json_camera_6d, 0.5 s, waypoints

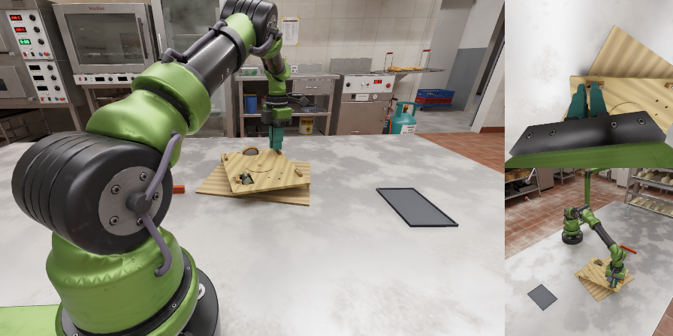R 75 -74 749, 1 91 42, 44 38 -82, 11. Camera 314, -1 -90 -43
{"arm": {"position": [0.075, -0.074, 0.749], "rotation": [0.900, -0.196, 0.390, 0.436, 0.376, -0.817], "gripper": 0.011}}

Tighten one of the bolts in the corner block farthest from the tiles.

{"arm": {"position": [0.076, -0.074, 0.749], "rotation": [0.876, -0.218, 0.431, 0.483, 0.366, -0.795], "gripper": 0.008}}
